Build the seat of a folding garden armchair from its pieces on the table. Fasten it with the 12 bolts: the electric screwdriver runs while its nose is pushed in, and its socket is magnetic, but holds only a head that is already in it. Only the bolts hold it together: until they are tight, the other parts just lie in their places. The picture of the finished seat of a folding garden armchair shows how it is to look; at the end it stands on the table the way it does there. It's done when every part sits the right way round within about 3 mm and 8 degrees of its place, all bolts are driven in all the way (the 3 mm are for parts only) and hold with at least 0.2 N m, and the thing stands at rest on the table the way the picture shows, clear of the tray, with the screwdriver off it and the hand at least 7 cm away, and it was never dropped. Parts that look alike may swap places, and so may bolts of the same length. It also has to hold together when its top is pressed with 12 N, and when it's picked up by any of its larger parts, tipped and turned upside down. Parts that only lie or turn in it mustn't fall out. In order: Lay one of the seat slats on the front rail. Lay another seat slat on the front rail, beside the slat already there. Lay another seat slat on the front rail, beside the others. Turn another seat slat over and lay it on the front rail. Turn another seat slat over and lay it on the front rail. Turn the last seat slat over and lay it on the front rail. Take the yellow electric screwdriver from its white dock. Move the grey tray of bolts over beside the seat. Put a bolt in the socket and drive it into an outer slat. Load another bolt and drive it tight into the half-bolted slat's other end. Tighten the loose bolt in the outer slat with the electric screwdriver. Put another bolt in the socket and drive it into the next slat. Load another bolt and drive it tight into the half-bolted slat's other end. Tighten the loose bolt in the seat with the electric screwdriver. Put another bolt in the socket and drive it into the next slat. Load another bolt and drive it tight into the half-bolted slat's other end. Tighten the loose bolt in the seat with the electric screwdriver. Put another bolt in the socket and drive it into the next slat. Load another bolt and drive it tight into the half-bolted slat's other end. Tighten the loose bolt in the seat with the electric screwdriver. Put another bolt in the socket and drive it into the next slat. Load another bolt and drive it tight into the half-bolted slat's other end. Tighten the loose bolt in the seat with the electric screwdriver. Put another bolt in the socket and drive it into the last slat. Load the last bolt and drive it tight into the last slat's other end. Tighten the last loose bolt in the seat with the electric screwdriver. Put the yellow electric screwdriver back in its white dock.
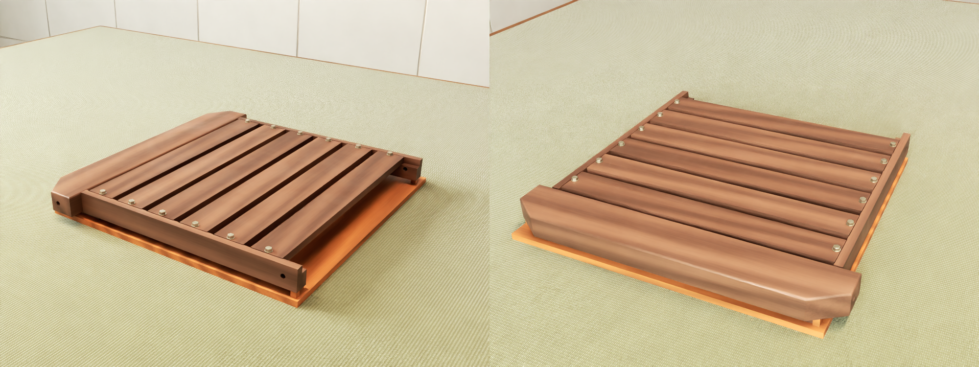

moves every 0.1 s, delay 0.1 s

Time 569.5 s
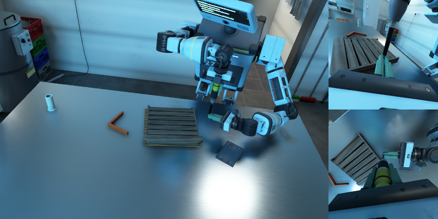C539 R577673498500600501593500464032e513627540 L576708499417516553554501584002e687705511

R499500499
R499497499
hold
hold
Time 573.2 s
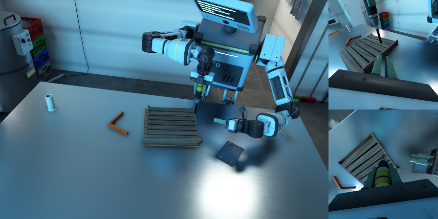C539 R560683511500600500593500464032e494633550 L585711492430537561570552549011e683699505

L508510490465524509500
L508510489465525509500
L508509489466526508500e494486488
L508508489468528507500
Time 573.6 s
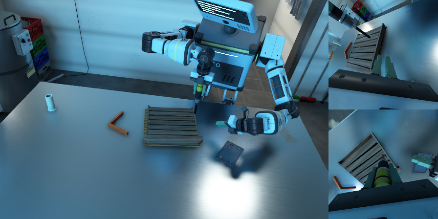C539 R560683511500600500593500464032e494633550 L589715487444560558568573490011e680694500

L509509488469530506500
L509509488470531506500
L509509487471532504500
L510508487473534502500
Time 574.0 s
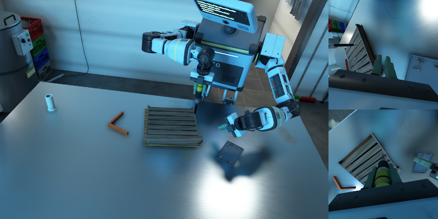C539 R560683511500600500593500464032e494633550 L592719482461580547543560433011e677689496

L510508487474535501500
L509508487476536500500
L510508486477536498500
L510507486478537496500e497485492
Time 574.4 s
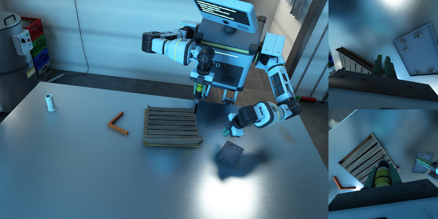C539 R560683511500600500593500464032e494633550 L597723476480594529498529404011e675684493

L510507486479537494500
L509507487482533494500
L507507490486527495500
L505510494491517497500
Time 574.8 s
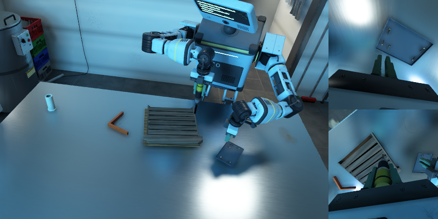C539 R560683511500600500593500464032e494633550 L600726470497600506451504413011e675679491

L502511497495508498500
L501507499
L500502500500501500500
L500500500
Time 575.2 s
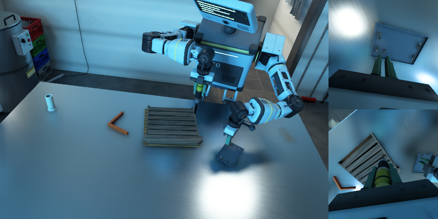C539 R560683511500600500593500464032e494633550 L601729469500600500441500419011e675680491

hold
hold
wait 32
R501505501 L501504499
R502512503e500503500 L502509498
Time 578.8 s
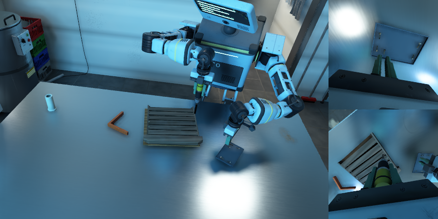C539 R560684511500600500593500464032e494633550 L601730469500600500441500419011e675680492

R502515503 L502511498e501503501
R501514501e499505499 L500510499
R500513501 L502512501e501509501
R500503499 L500504498
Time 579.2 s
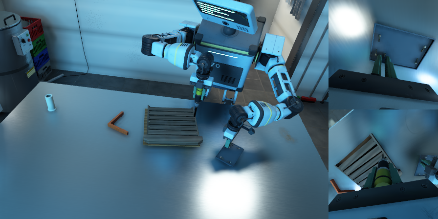C539 R560690512500600501593500464032e494635550 L602734469500600501441500419011e675682492

L499504499
L500506502
hold
L500501500500500500497
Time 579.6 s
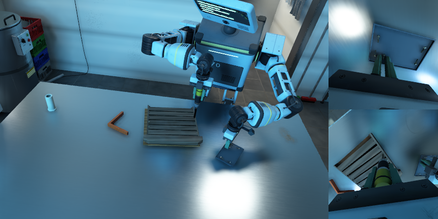C539 R560691512500600500593500464032e494635550 L602735468500600500441500419011e675682493

hold
L500501500500500500497
hold
hold
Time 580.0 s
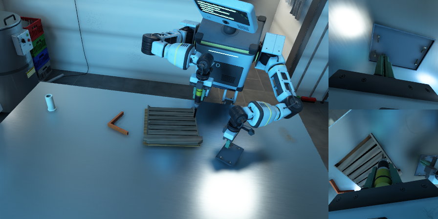C539 R560691512500600500593500464032e494635550 L602735468500600500441500419002e675682492

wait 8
R500500500
R500501500
R500502501
R500503501
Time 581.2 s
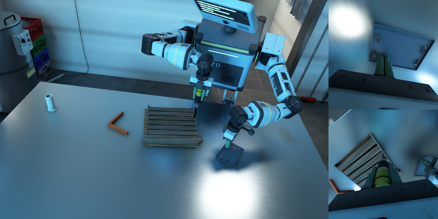C539 R560691512500600500593500464032e493636550 L602735468500600500441500419002e675682492

R500503500
R500501498
R500501497
R500501496
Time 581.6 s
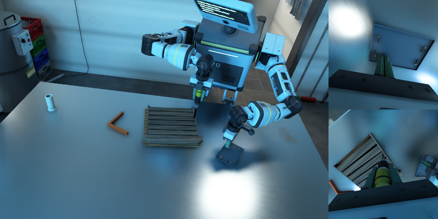C539 R560692511500600500593500464032e494636549 L602735468500600500441500419002e675682492

hold
R500500499
R500500501
R500500502
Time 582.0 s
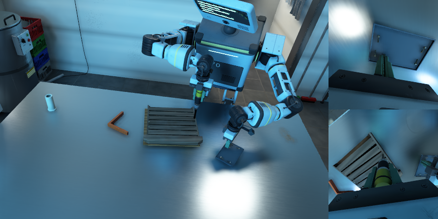C539 R560692511500600501593500464032e494636549 L602735468500600500441500419002e675682492

R500500501
hold
hold
hold
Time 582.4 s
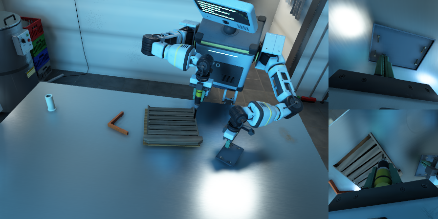C539 R560692511500600500593500464032e494636549 L602735468500600500441500419002e675682492

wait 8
R500501500 L500499500
R500503500 L500491501500499500500
R500506500 L499483502502496501500
R500506500 L495481505506487503500
L491483509511476506500
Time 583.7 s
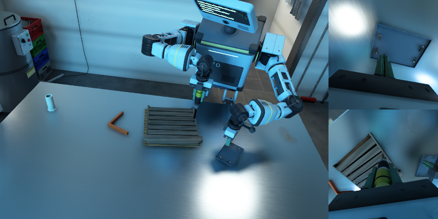C539 R560693511500600500593500464032e494637549 L601730470498600504448502414002e675681492

L488488513516467507500
L487491515520462508500
R500504500 L486492517522460507500e504511506
L486491517523460504500
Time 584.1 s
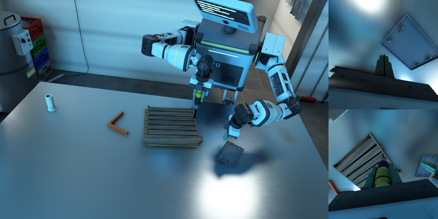C539 R560693511500600500593500464032e494637549 L596725476480595525497525403002e676685494

R500504500 L486490516525461502500
L486491516527463501500
L486491515529464499500
R500504500 L487491515531465497500
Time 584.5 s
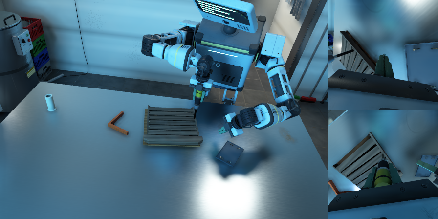C539 R560693511500600500593500464032e494637549 L590721483460581543545558433002e677691498

L487490514532466496500
L487490514533468495500
R500504500 L488490514535470494500e506512510
L488490514536472493500
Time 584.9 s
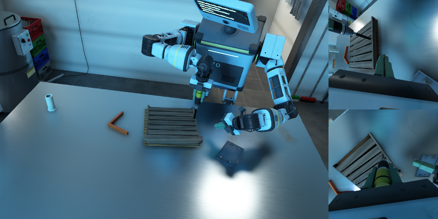C539 R560693511500600500593500464032e494637549 L585716489442560554569572495002e679697502

L489490514537474492500
L489489514539476492500
L489489513540478491500
L490489512540480491500
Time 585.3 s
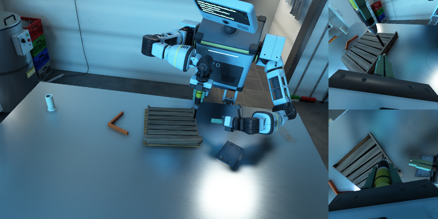C539 R560694511500600500593500464032e494637549 L579711496426534558567541561002e681703508

R500501500 L491491510538483492500
R500499500 L492492508533486493500
L494494506524490495500e506506508
L496496504515494497500
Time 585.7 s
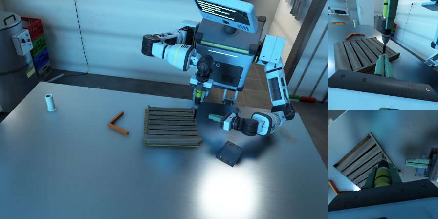C539 R560693511500600500593500464032e494637549 L576708499418517554556504583002e684707513

L499499501507497499500
L500500500
hold
L500500500500500500500
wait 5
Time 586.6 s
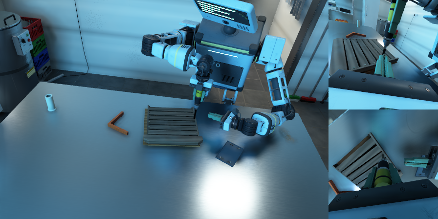C539 R560693511500600500593500464032e494637549 L576708499417515554554500584002e685707513

hold
R500501500500498500500
R500496500500496500500
R500476500
R500456499
R502460498
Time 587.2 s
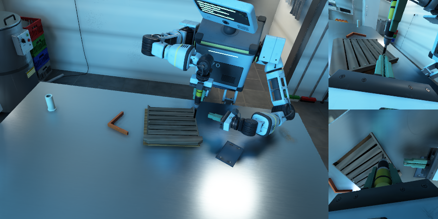C539 R560684511500600500595500467032e494632550 L576708499417515554554500584002e685707513

R505473496500501500500
R508473492500502500500
R512467488500503500500
R520472483
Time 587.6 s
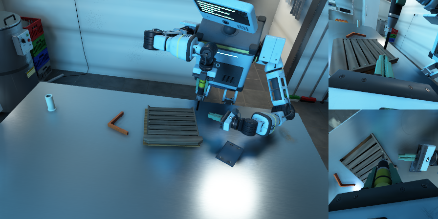C539 R563673509500600500594500466032e499626548 L576708499417515554554500584002e685707513

R526482477500501500500
R525493478e528493486
R519500482
R513503488
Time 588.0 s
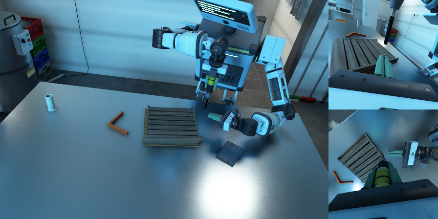C539 R573667500500600501593500464032e510623542 L576707499417515554554500584002e685707514

R509504492
R505501495
hold
hold
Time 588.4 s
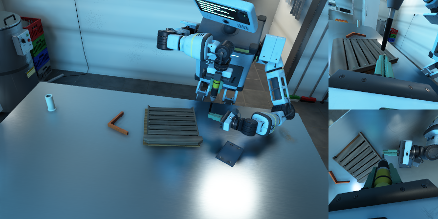C539 R576668497500600501593500464032e513624540 L576708499417515554554500584002e685707514

hold
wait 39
R500500501
R501501503
R502503504
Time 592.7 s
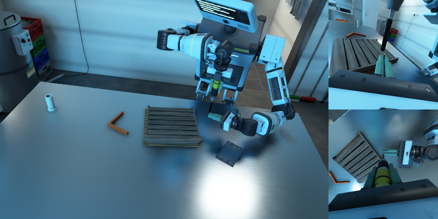C539 R576668497500600501593500464032e513624540 L576708499417515554554500584002e685707514

R502503504
R502503503
R501503502
R500503501
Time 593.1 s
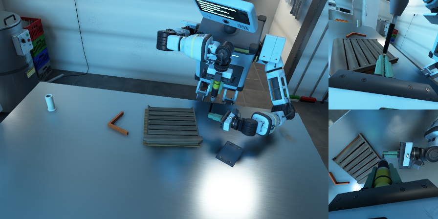C539 R577670498500600501593500464032e513625540 L576708499417515554554500584002e685707514

R500502499
hold
R502500499
R502499501
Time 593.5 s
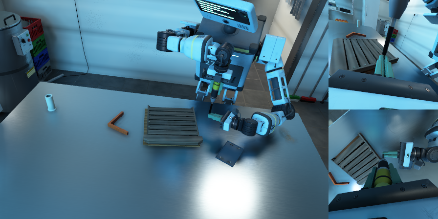C539 R577671498500600501593500464032e513625540 L576708499417515554554500584002e685707514

R501499502
R500499503
R499500502
R498500501
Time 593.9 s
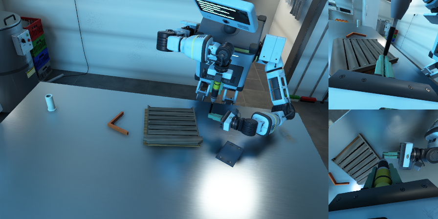C539 R577671499500600500593500464032e513625540 L576708499417515554554500584002e685707514

R498500500
R498500499
R499500498
hold
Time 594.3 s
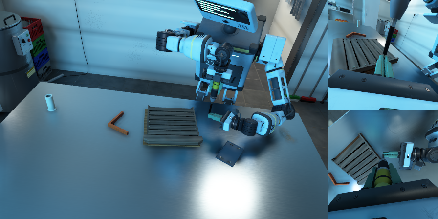C539 R576671498500600501593500464032e512626540 L576708499417515554554500584002e685707514

R501500500
R502502500
R501505500
R501507500
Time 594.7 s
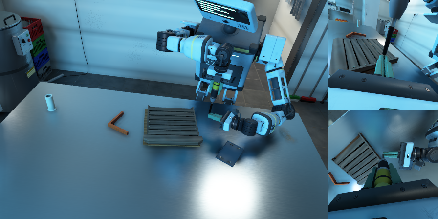C539 R577672498500600501593500464032e513626540 L576708499417516554554500584002e685707514

R500506500
hold
R500504500
R500502500
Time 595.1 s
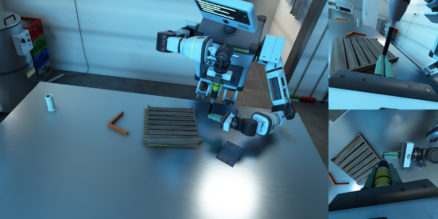C539 R577672498500600501593500464032e513626540 L576708499417516554554500584002e685707514

R499499500
R500497500
hold
hold
